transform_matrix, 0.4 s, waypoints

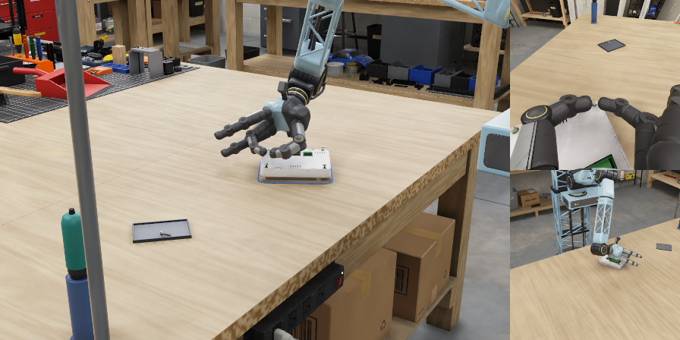R 721 83 65, -20 86 -47, 97 22 -1, 8, tips 0 -17 158, 30 125 157, 0 15 160, -30 124 157. Camera -187 1253 602, 59 -72 -36, -78 -63 -1
matrix: -0.098 0.974 -0.202 0.721 0.461 0.224 0.858 0.083 0.882 -0.009 -0.472 0.065; gripper: 0.008; thumb: 0.000 -0.017 0.158; index: 0.030 0.125 0.157; middle: 0.000 0.015 0.160; ring: -0.030 0.124 0.157

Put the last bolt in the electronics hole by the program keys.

matrix: 0.008 0.999 0.043 0.716 0.695 -0.036 0.718 0.122 0.719 0.024 -0.695 0.077; gripper: 0.009; thumb: 0.000 -0.016 0.158; ring: -0.030 0.124 0.158
